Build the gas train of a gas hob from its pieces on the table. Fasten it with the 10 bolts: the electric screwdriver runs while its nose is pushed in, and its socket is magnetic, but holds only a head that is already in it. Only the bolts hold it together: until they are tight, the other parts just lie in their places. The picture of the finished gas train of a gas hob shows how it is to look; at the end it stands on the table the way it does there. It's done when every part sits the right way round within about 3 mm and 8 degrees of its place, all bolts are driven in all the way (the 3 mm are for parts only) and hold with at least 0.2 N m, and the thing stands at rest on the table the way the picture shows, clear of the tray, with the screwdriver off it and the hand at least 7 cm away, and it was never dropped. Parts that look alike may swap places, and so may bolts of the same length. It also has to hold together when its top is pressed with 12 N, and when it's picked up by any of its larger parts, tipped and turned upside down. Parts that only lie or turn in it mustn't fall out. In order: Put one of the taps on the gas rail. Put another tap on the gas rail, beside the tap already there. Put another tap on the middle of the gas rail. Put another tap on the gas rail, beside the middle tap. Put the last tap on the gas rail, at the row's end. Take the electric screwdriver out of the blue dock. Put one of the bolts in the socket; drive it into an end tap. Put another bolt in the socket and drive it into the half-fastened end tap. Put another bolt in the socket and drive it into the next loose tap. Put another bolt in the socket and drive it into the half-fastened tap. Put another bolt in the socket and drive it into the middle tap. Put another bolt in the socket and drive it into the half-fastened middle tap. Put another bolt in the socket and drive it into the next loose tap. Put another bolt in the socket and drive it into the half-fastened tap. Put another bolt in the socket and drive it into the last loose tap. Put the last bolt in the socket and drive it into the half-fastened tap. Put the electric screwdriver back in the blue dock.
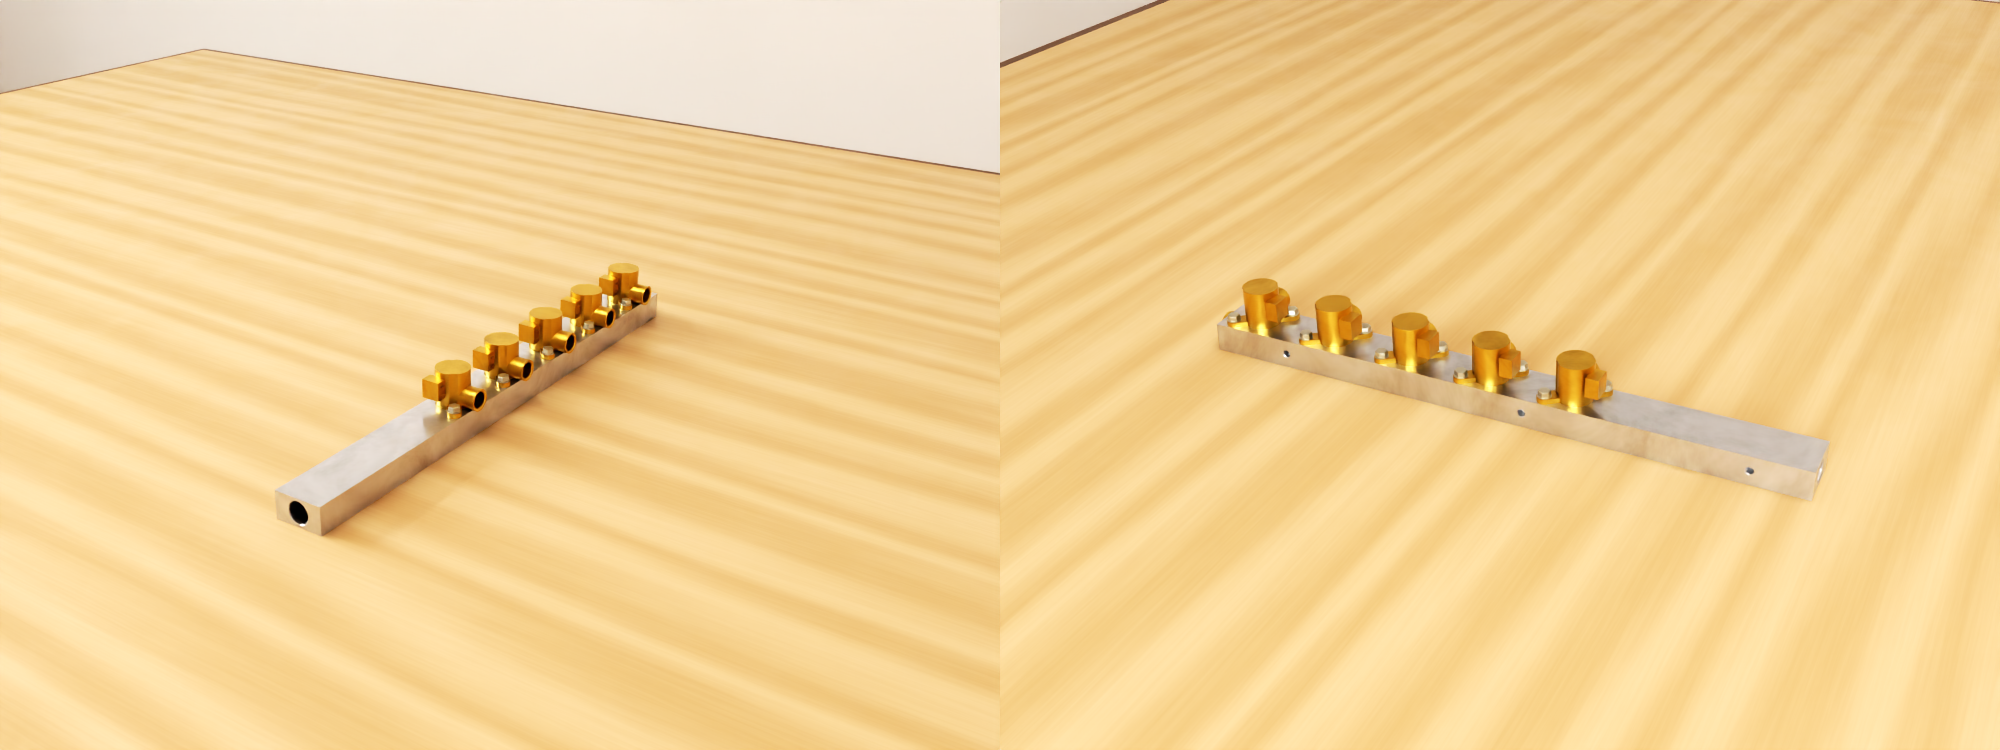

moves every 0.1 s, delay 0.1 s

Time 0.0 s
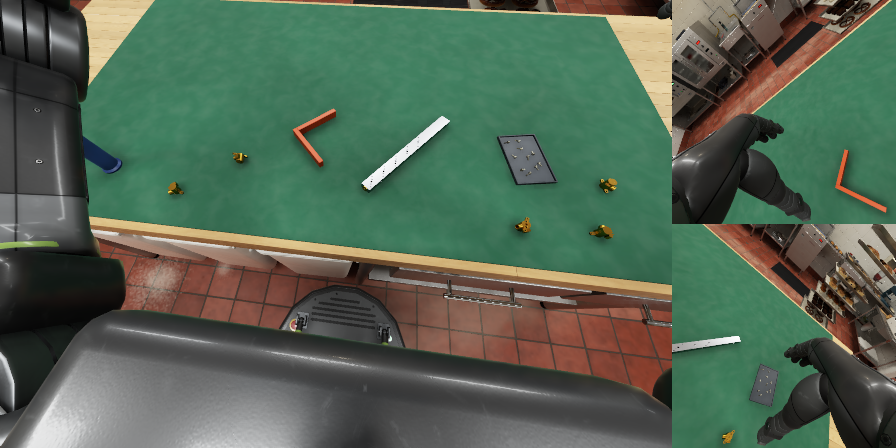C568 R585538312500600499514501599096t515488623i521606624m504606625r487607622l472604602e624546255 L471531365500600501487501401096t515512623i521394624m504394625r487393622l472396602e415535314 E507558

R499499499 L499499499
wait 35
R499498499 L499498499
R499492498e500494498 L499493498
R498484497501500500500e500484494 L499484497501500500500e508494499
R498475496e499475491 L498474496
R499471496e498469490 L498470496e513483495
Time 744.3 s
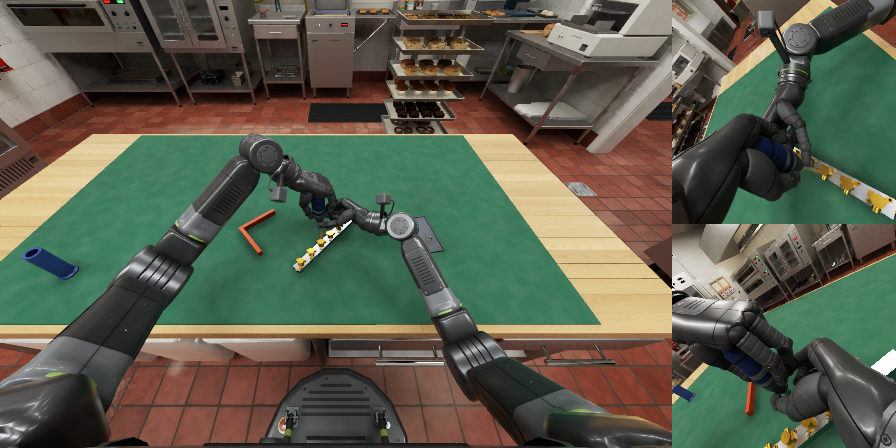C550 R487614350407532482482501598010t515528625i515563626m506544575r490540565l479539559e565620264 L486607351501600504404502473025t518475624i524434625m505436625r490457556l478458550e416589292 E500546

Rt503523493i504480492m500500497r500501498l500500498
Rt504534486i506470485r500500497 Lt502465486
Rt504534486i506469485m500500497l501500497
Rm500500497r500500497
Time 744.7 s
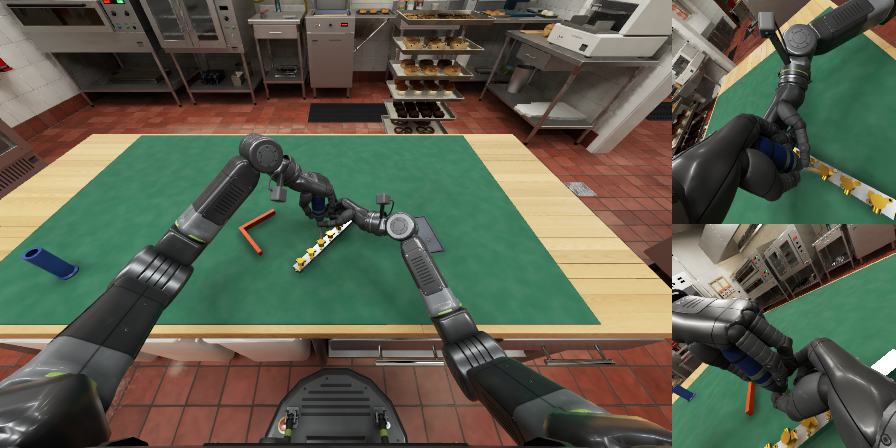C549 R491616354407532482481501598006t515532624i516561625m506544572r490540563l479539558e570622268 L490608354501600504404502473024t518474624i524434625m505436625r490457556l478458550e420591295 E500546

Rm500500497r500500497l501501497
Rt504533485m500500497r500500497 L500499499
Rm500500497r500500497l500500498
Rm500500497r500501497l500500498
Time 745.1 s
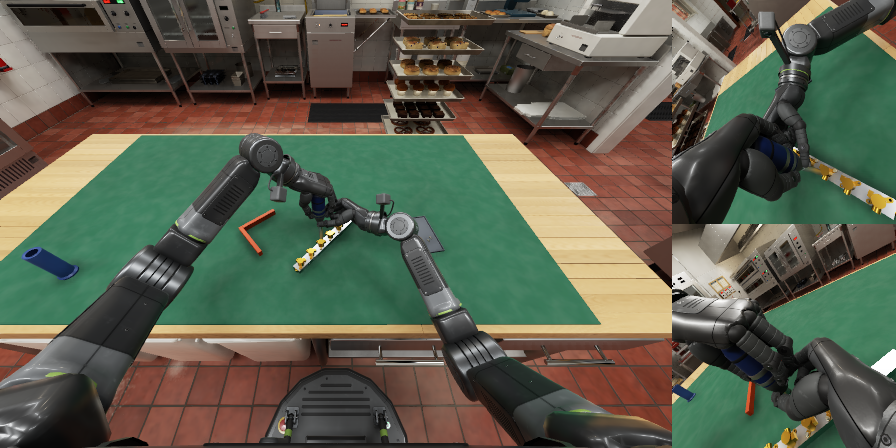C549 R491616354407532482481501598006t515532624i515562625m506544568r491540560l479540554e570622268 L490608354501600504404502473024t518474624i524434625m505436625r490457556l478458550e420591295 E500546

Rm500500497l500500498
Rm500500497l500501498e507497503
Rm500500497r499501499
Rr499501499l500501499
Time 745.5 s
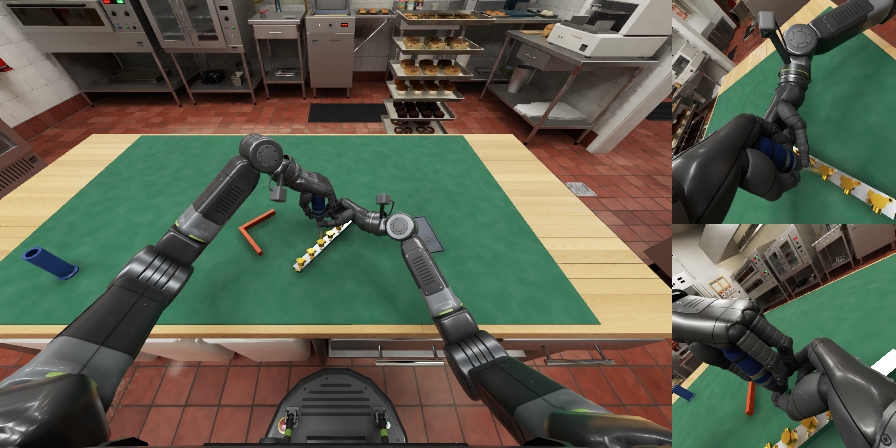C549 R491616354407532482481501598005t515532624i515562625m506544565r491541557l479540552e570622268 L490608354501600504404502473024t518474624i524434625m505436625r490457556l478458550e420591295 E500546

Rm500501498l500501499
Rr500501499
hold
Rr500502499
hold
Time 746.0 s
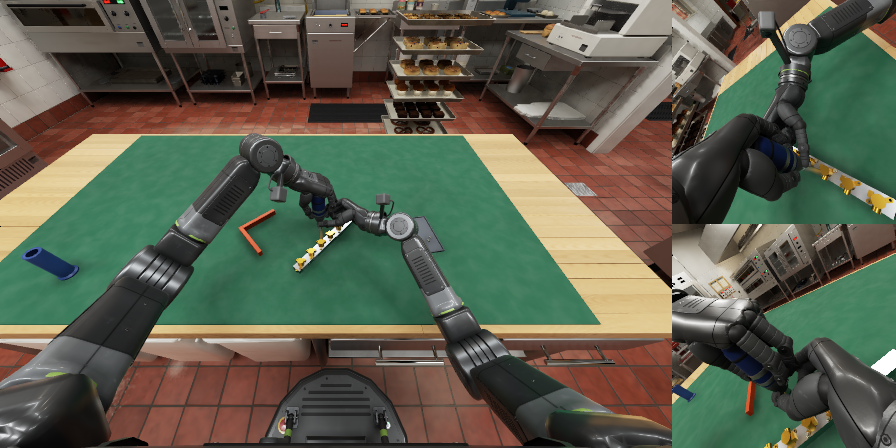C549 R491616354407532482481501598006t515532624i515562625m506545562r490542556l478541551e571622269 L490609354501600504404502473024t518474624i524434625m505436625r490457556l478458550e420591295 E500546

hold
hold
hold
hold
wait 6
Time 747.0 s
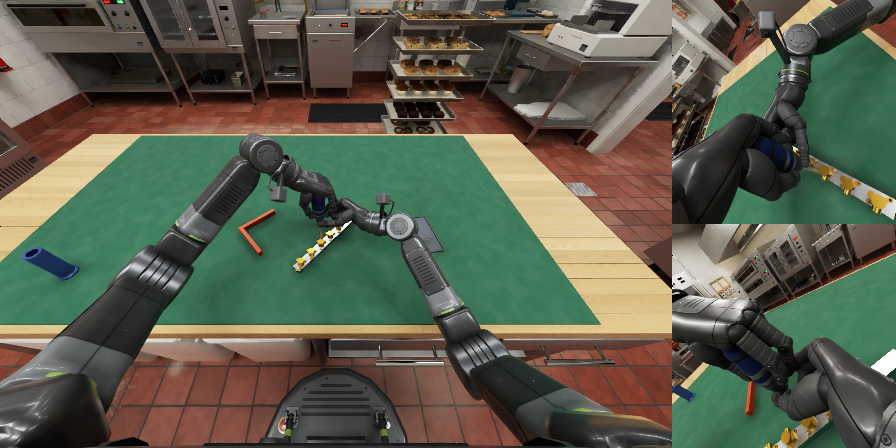C549 R491616354407532482481501598006t515532624i515562625m506545562r490543556l478541551e571622269 L490608354501600504404502473024t518474624i524434625m505436625r490457556l478458550e420591295 E500546

hold
hold
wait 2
Lt503465486
hold
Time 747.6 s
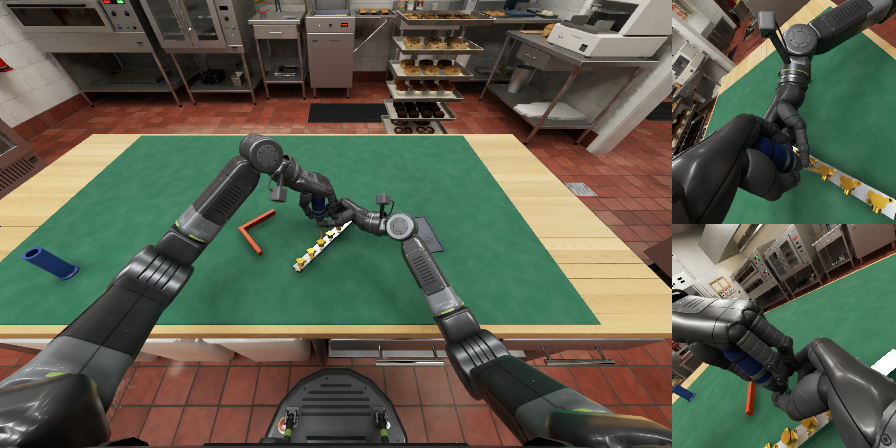C549 R491616354407532482481501598006t515532624i515562625m506545562r490543556l478541551e571622269 L490608354501600504404502473024t518474624i524434625m505436625r490457556l478458550e420591295 E500546

hold
hold
hold
hold
hold
hold
hold
hold
hold
Lt502465486
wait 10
Rt505532485
hold
hold
hold
hold
hold
hold
hold
hold
hold
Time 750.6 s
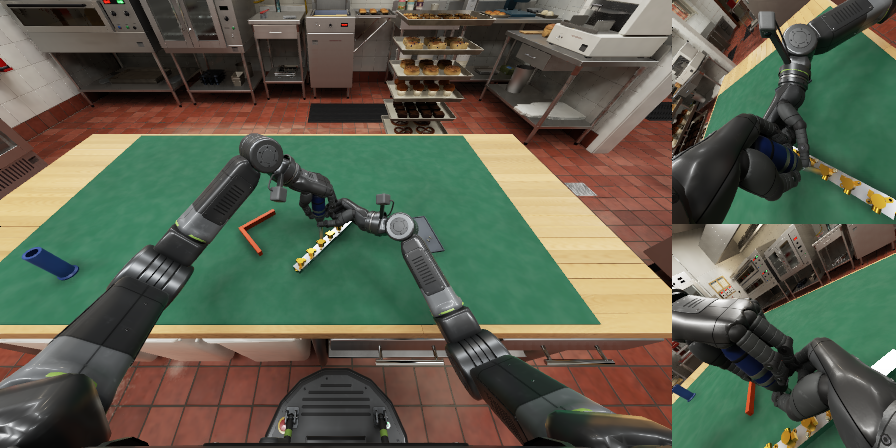C549 R491616354407532482481501598006t515533624i515562625m506545562r490543556l478541551e571622269 L490608354501600504404502473024t518474624i524434625m505436625r490457556l478458550e420591295 E500546

Lt501466486
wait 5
L500501499
R501500499e504499502 L500505499
R501501499e507498503 L500509498
R501501500e509497503 L500510498
R501501500 L499511499
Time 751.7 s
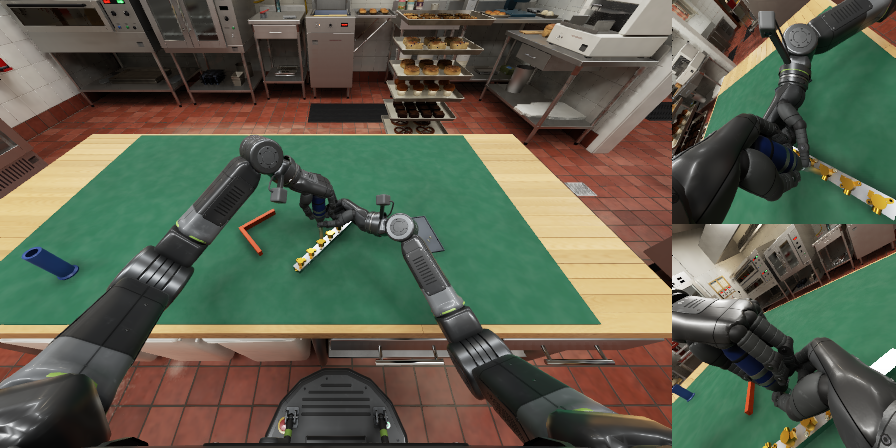C549 R491617353407532482481501598006t514533624i515562625m506545562r490543556l478541551e574621269 L490609354501600504404502473024t518474624i524434625m505436625r490457556l478458550e420592295 E500546

L499511499
L499510499
R501498500
Rt505532486 L500510499
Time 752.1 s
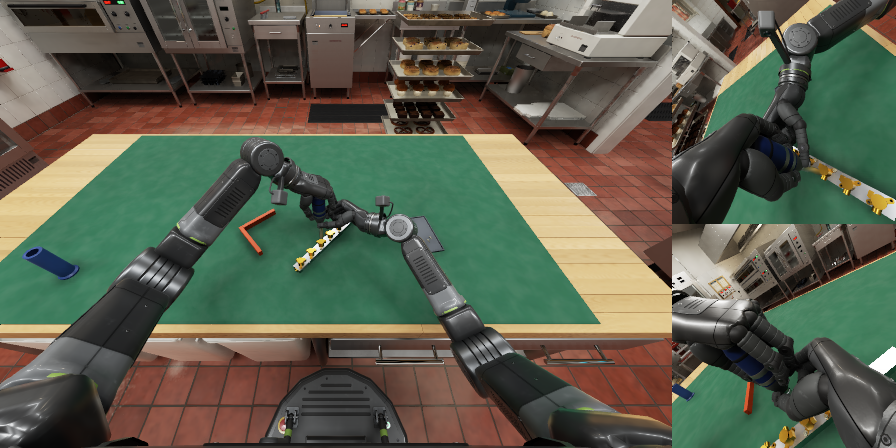C549 R491617354407532482481501598006t514533624i515562625m506545562r490543556l478541551e574621270 L490610355501600504404502473024t518474624i524434625m505436624r490457556l478458550e420592295 E500546

hold
R501498500 L499510498
L499510498
R501498500
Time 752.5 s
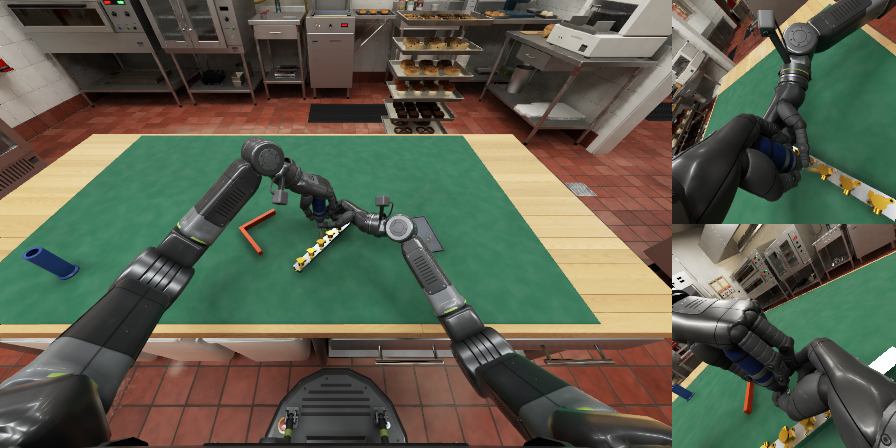C549 R491617354407532482481501598006t514533624i515562625m506545562r490543556l478541551e574621270 L490610355501600504404502473024t518474624i524434625m505436624r490457556l478458550e420592295 E500546

R501498500 L500511499
R501498499t506532486
hold
hold
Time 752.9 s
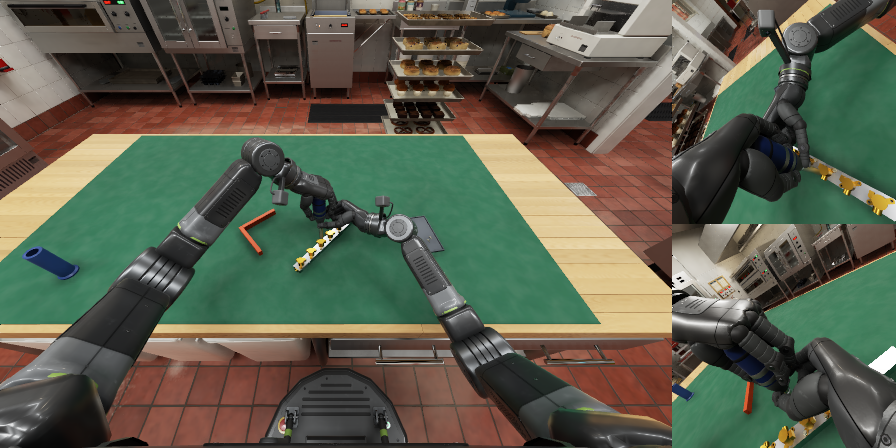C549 R491618354407532482481501598005t514533624i515562625m506545562r490543556l478541551e574621270 L491611355501600504404502473024t518474624i524434625m505437624r490457556l478458550e421592295 E500546

Rt506531486
L499510498
R501498500
L499510498
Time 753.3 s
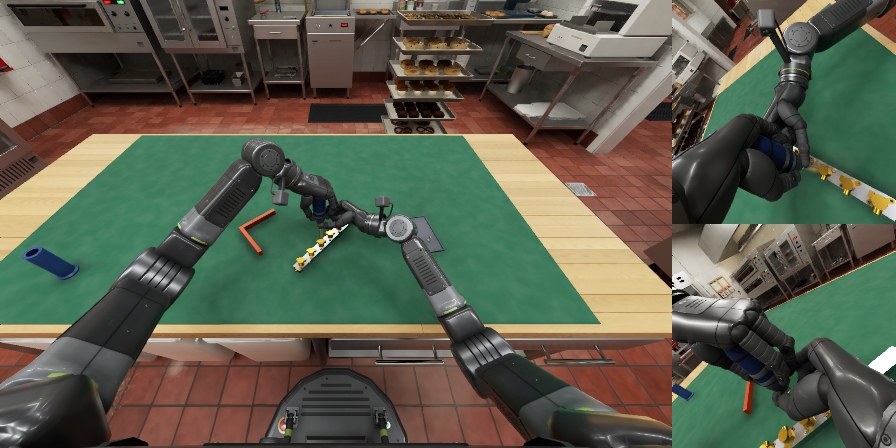C549 R491618354407532482481501598005t514533624i515562625m506545562r490543556l478541551e574621270 L491611355501600504404502473024t519474624i524434625m505437624r490457556l478458550e420592295 E500546

R501498500
hold
L499511498
hold
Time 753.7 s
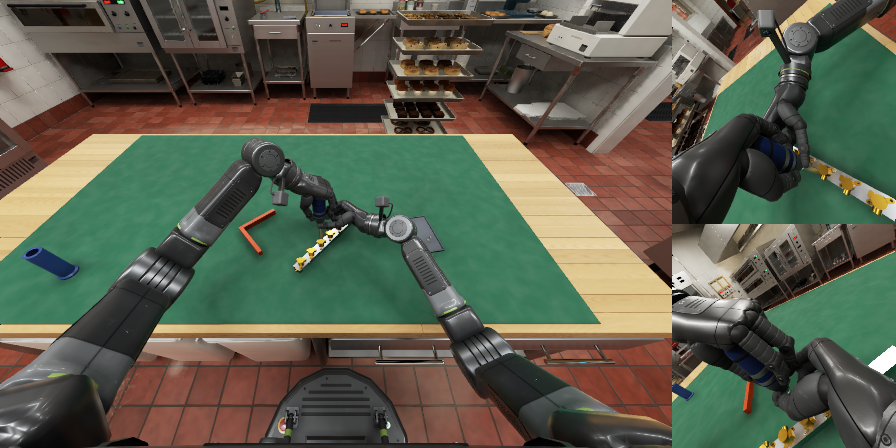C549 R491618354407532482481501598005t514533624i515562625m506545562r490543556l478541551e574621270 L490611355501600504404502473024t518474624i524434625m505437624r490457556l478458550e420592295 E500546

R501498499
hold
R501498500
hold
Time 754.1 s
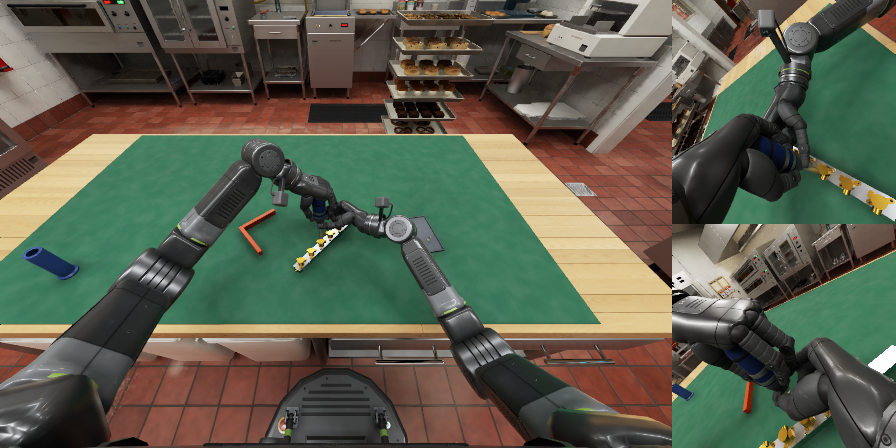C549 R491618354407532482481501598005t514533624i515562625m506545562r490543556l478541551e574621270 L490611355501600505404502473024t519474624i524434625m505437624r490457556l478458550e420592295 E500546

hold
Rt507531486
L500510498i498516495
hold
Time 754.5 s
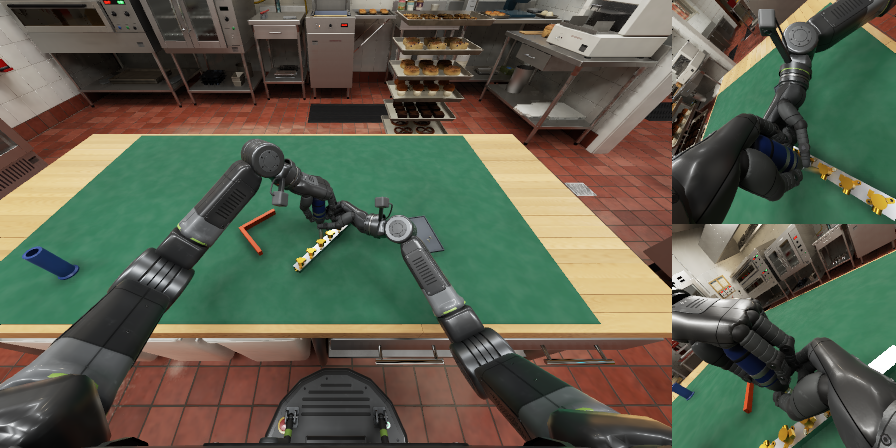C549 R491618354407532481481501598005t513534623i515562625m506545562r490543556l478541551e574621270 L490611355501600505404502472024t521474624i524433625m504438624r490457556l478458550e420593295 E500546

Ri506469484
hold
hold
hold
